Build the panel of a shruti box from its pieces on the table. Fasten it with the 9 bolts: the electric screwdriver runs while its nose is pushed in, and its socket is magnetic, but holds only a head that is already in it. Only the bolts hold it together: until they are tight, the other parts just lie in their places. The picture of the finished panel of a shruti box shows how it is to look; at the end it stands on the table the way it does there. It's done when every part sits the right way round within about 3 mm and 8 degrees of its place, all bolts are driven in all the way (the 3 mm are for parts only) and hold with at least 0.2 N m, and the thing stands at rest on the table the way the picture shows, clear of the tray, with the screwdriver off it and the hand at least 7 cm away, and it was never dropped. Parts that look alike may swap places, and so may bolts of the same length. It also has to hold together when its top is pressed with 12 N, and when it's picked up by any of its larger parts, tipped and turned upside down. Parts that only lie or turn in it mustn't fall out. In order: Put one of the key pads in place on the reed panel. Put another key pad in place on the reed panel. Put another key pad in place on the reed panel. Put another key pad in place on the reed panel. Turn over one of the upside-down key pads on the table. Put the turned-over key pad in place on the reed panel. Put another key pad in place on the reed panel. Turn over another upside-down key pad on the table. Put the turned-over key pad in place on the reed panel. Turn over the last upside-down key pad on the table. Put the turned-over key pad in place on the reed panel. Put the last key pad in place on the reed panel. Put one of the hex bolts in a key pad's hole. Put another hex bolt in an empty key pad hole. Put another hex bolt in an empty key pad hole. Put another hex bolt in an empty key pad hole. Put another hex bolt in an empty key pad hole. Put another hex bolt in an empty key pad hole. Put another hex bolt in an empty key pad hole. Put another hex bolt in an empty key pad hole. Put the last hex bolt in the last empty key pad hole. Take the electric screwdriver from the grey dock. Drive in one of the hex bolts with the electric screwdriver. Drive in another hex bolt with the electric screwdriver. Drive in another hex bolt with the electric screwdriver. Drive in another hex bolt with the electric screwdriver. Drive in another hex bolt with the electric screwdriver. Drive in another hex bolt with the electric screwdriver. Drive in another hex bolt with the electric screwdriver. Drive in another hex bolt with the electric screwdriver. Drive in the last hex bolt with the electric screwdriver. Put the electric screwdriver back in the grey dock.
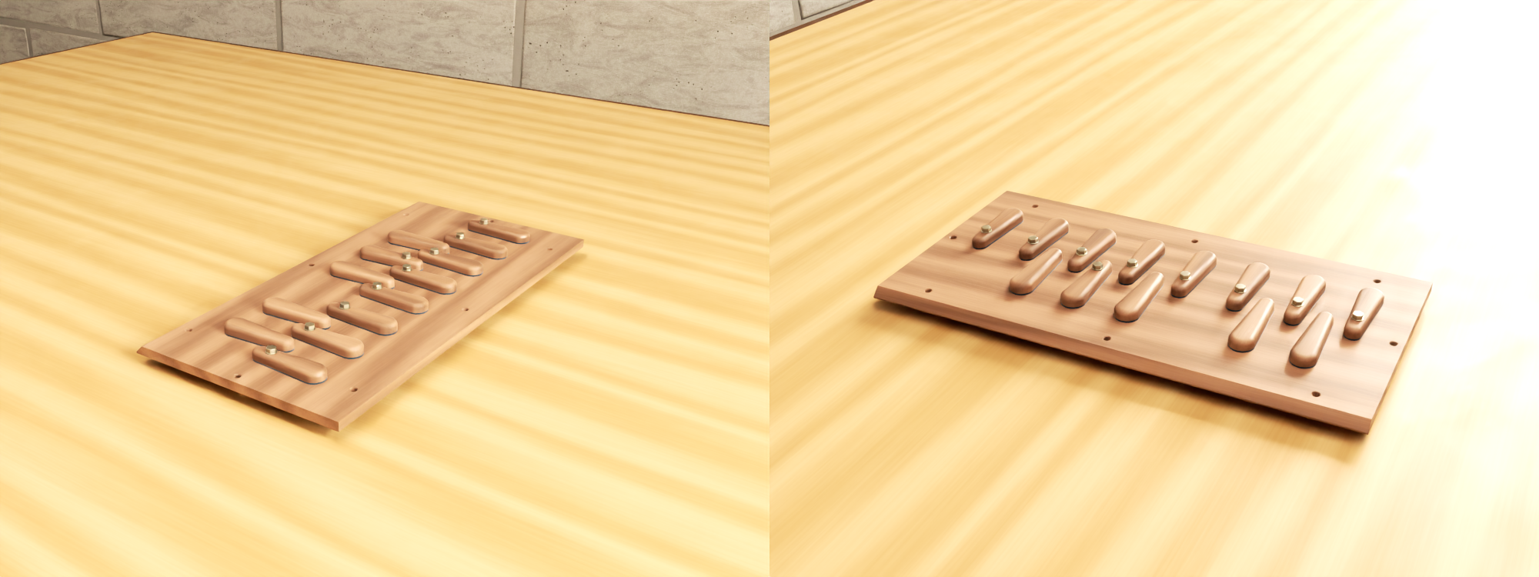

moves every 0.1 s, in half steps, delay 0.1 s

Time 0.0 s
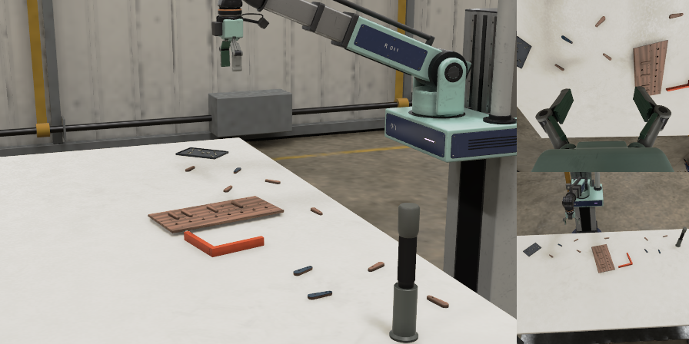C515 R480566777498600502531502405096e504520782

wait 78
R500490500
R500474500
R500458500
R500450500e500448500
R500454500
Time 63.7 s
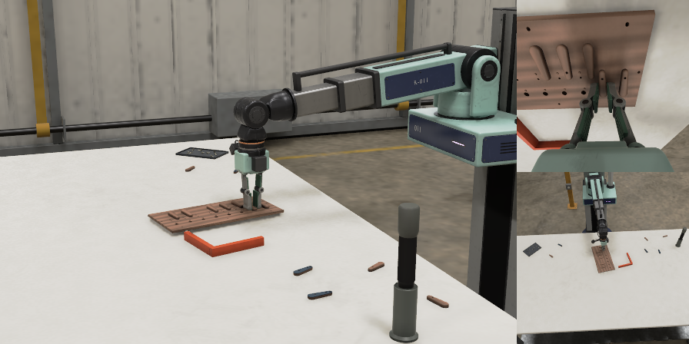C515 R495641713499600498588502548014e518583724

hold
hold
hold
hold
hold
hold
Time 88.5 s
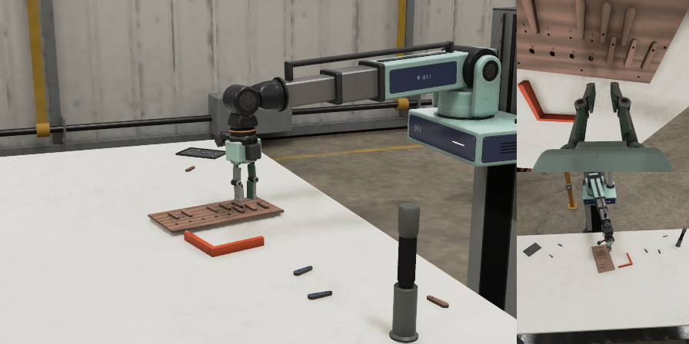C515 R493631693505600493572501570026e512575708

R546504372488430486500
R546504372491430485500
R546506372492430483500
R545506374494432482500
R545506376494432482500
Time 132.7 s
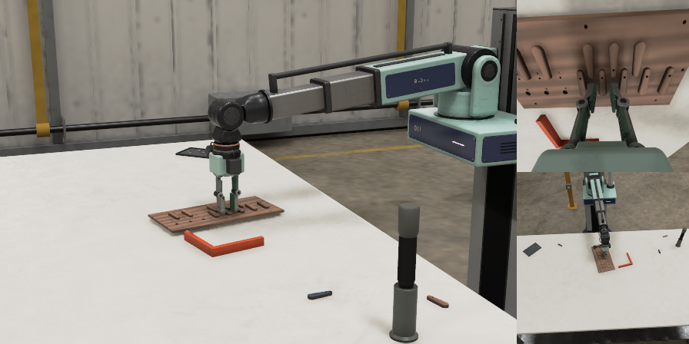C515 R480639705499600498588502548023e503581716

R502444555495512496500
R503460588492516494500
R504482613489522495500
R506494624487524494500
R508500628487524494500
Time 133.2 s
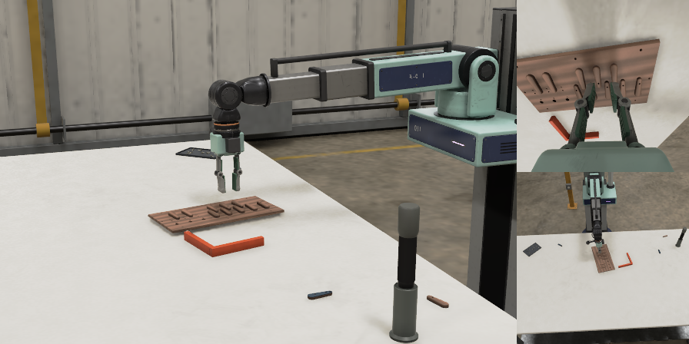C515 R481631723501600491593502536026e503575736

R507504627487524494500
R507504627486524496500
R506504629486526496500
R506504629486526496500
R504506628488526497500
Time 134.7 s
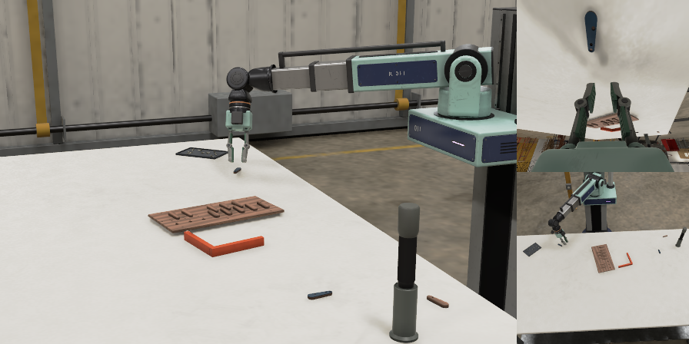C515 R484633808491591461598501481026e512580822

R506516603490520502500
R504530571493514501500
R501538539497508501500
R499532517
R500522504
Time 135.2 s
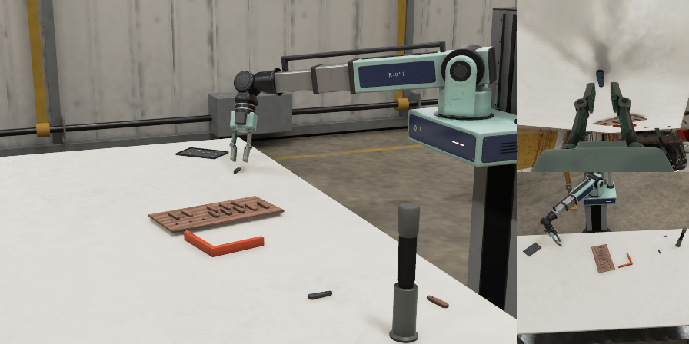C515 R484639823486589457596501471026e514586837

hold
hold
hold
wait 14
R498504499
R496510498
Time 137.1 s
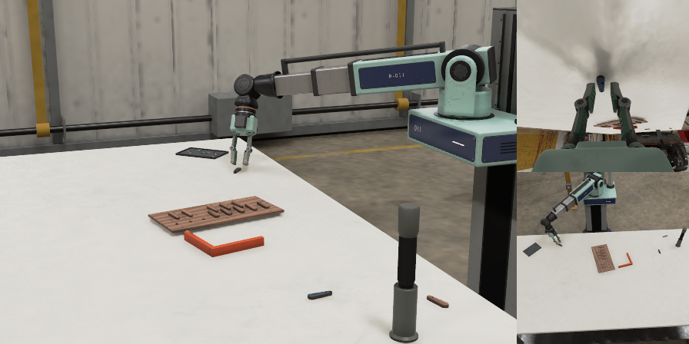C515 R484641823486589457596501471026e514587837

R494514498
R494514499
R496514498
R498514499
R500514500
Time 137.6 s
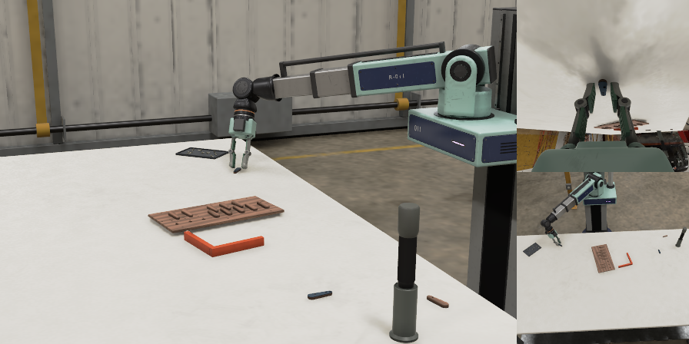C515 R483644823486589457596501471026e513590836

hold
R500500500
hold
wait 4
R500500500500500500474
hold
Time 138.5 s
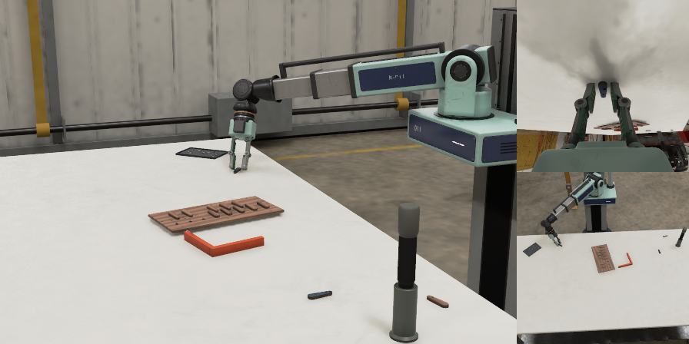C515 R483644823486589457596501471026e513590836

hold
hold
hold
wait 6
R500498500503500497500
R501490503520500493500
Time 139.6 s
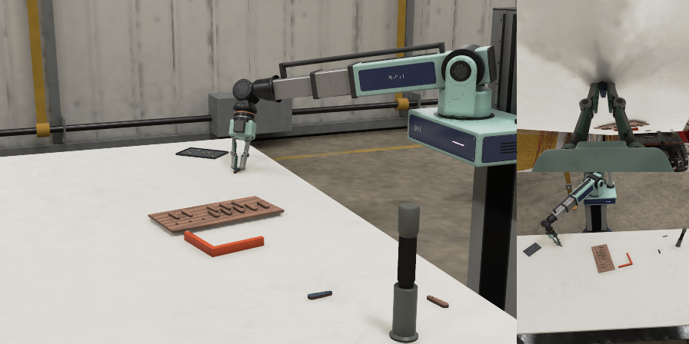C515 R483644823486589457596501471014e513590836

R502480505538500488500
R503474508557500483500
R501470507571500481500
R501474507581500478500
R499476506588500477500
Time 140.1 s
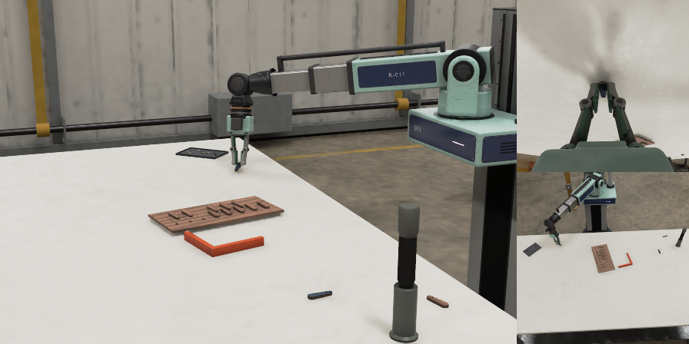C515 R484640823496600491596501471014e508581818

R500482504593500475500
R498486499596500474500
R498492495596500474500
R496498489596500474500
R496504485591500476500
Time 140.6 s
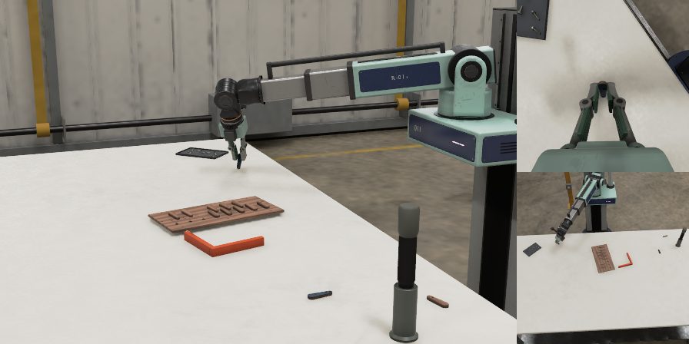C515 R484637823514581556596502473014e499591787

R493508482584500477500
R493510480571500481500
R493510480557500483500
R496510483537500490500
R497510486
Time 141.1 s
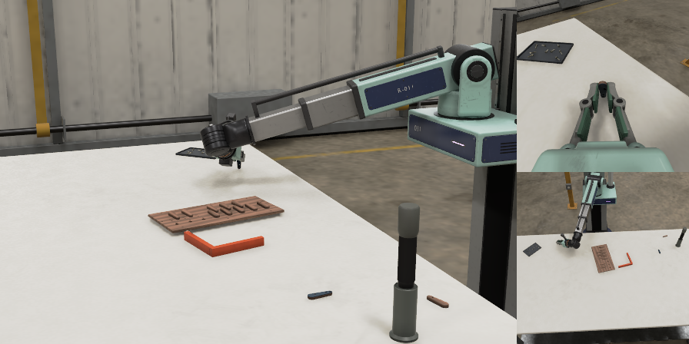C515 R482640819523536590597503474014e493614770

R497508486498500499500
R494506482483500504500
R493504480463500510500
R492506477445500516500
R493508480433500519500
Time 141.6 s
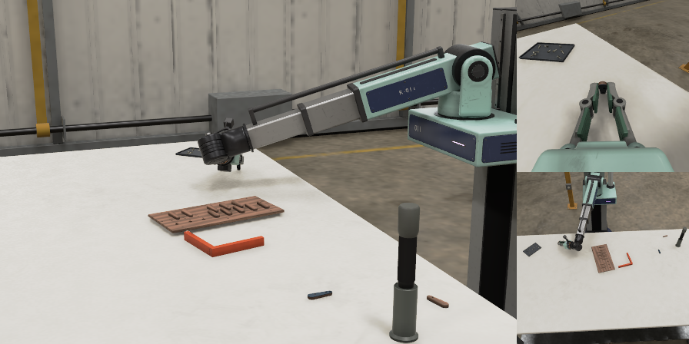C515 R481641815522544587596503474014e493608769

R493510480426500521500
R494514484423500522500
R495518487421500523500
R497520492421500523500
R498520495423500522500
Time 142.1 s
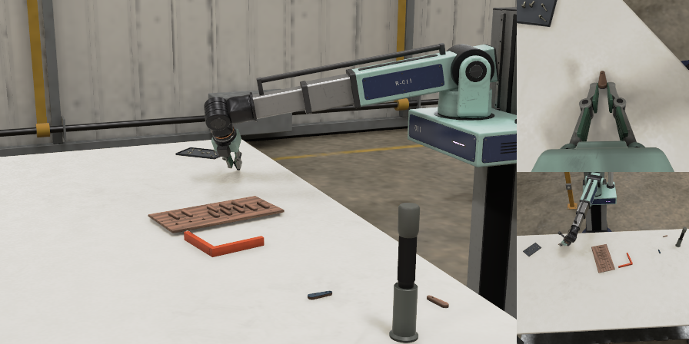C515 R480642811513584552596502472014e498590784

R499516497430500522500
R498512499438500519500
R499510502447500517500
R499510502460500513514
R499506502475500509510
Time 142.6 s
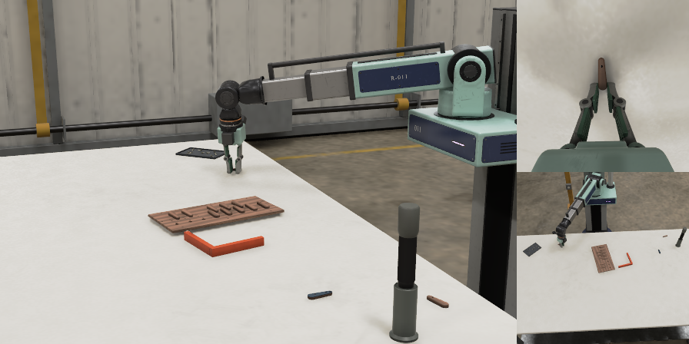C515 R480645811500600507596502471014e504586805

hold
hold
R500500500
R503500508
R504500515
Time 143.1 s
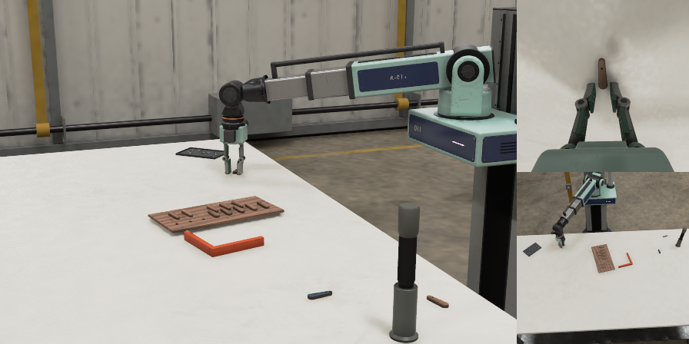C515 R480645812497600499596502471024e505586808

R507500520
R505500519
hold
R501500507
hold
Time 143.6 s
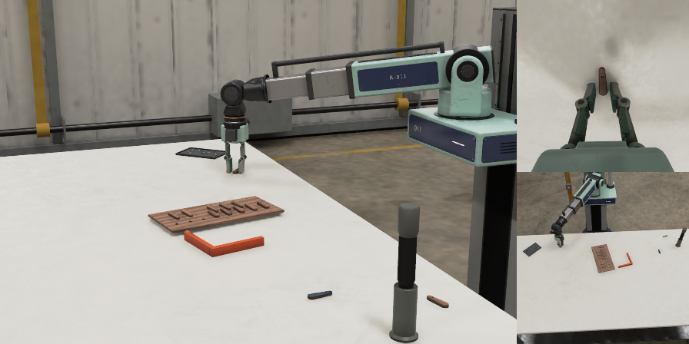C515 R481645815497600499596502471024e506586810

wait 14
R500500500500500500476
hold
hold
hold
hold
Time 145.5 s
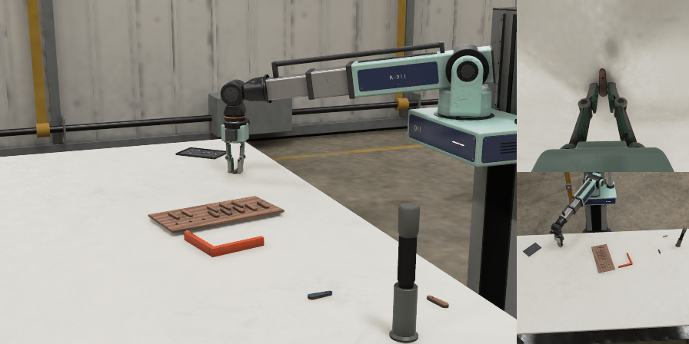C515 R481645815497600499596502471014e506586810

hold
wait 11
R500490500
R501476498
R499456487500498500500
R496440468500494500500
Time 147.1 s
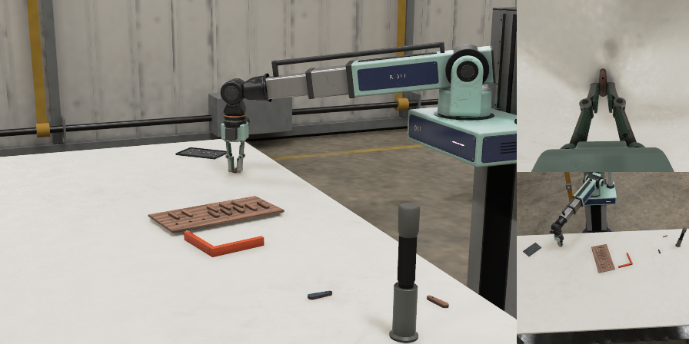C515 R481643815497600499596502471014e506583810

R492444438500486500500
R487464408501480498500
R484484384500476500500
R483496373498476499500
R482500370498474499500
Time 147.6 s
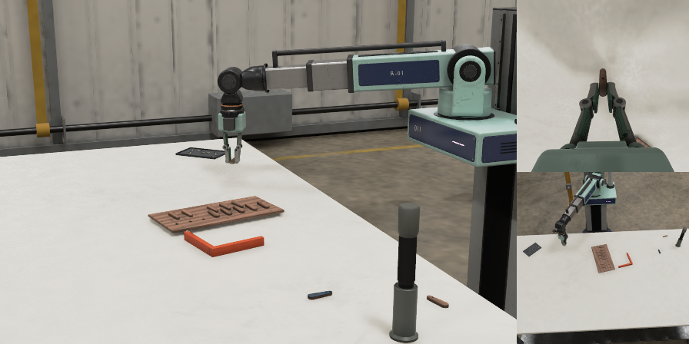C515 R479634798498600500598502483014e504577793

R482500370498474499500
R482498370500474500500
R482498368500474500500
R482498368500474500500
R482500370498474499500
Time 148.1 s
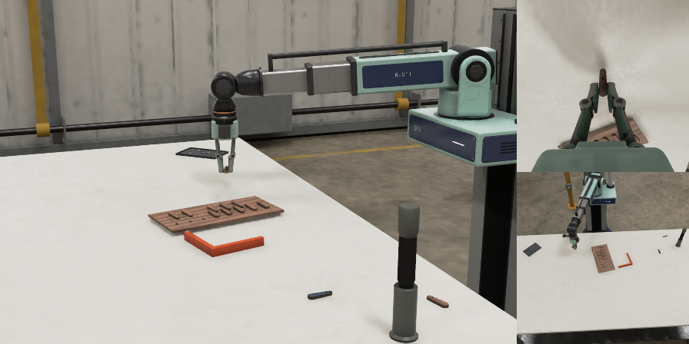C515 R475634769498600500600502502014e500577769

R481500372497474501500
R481500372497474501500
R483500373497474501500
R483500373500474500500
R483500373500474500500
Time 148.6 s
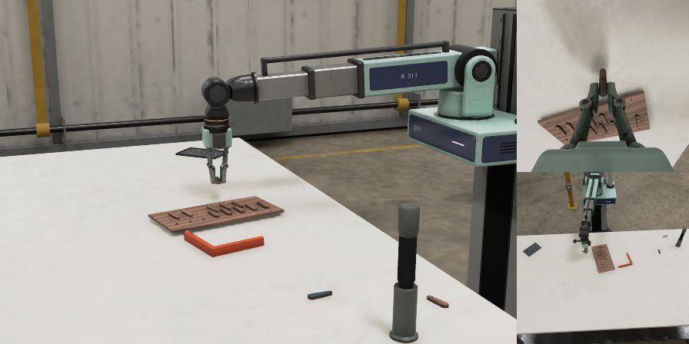C515 R471634741498600499598502522014e496577745

R483500371500474500500
R483500371498476499500
R483500371498474499500
R482500375498474499500
R483502377500476500500
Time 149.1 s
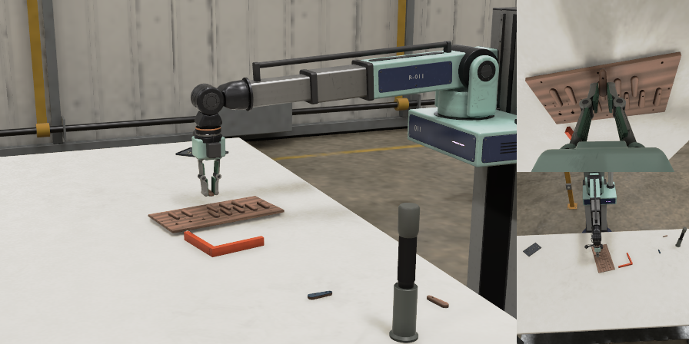C515 R468634713499600498591501541014e491577720

R487510399500480500500
R489524428500486500500
R495530461
R496528483497496501500
R498518495
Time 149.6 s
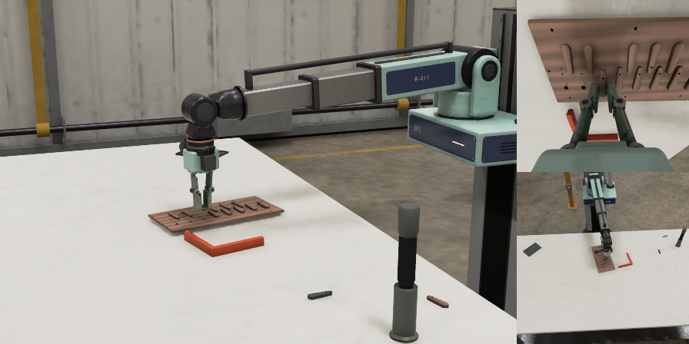C515 R465638696499600499586501551014e488581707

hold
hold
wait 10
R500504500
R500508500
R501512498
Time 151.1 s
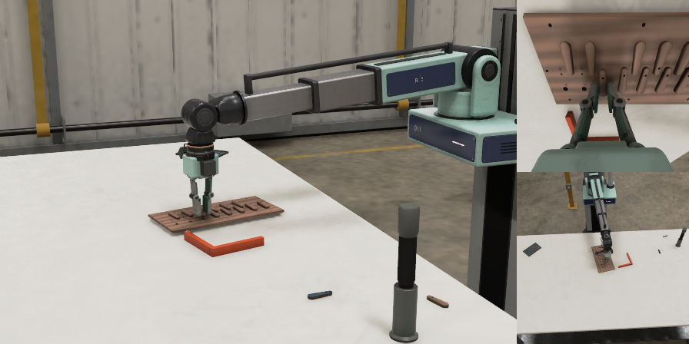C515 R465639695499600498586502552014e488582707

R501514498
R501512498
hold
hold
hold
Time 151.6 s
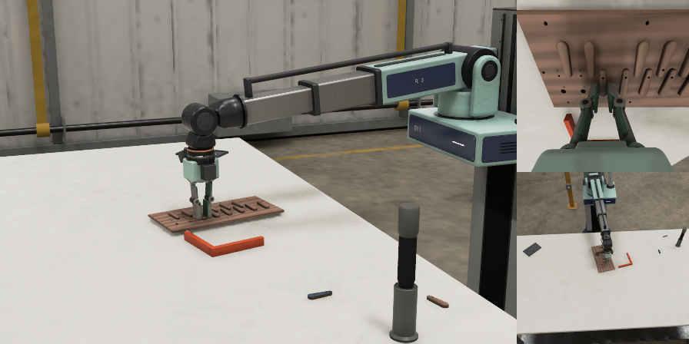C515 R465642695499600498586502552014e488584707

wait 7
R500502500500500500514
R500502500500500500509
hold
hold
hold
hold
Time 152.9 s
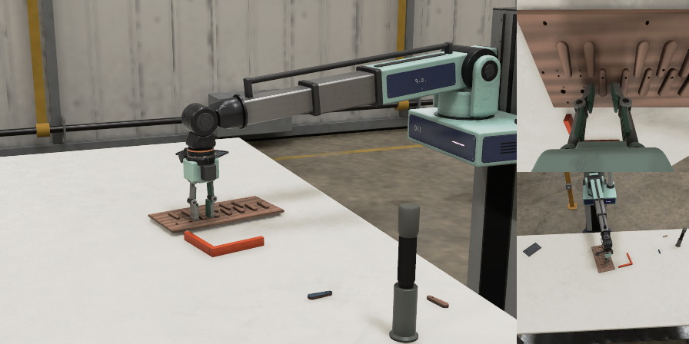C515 R465642695499600498586502552025e488584707

hold
hold
hold
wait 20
R500492500
R498478499
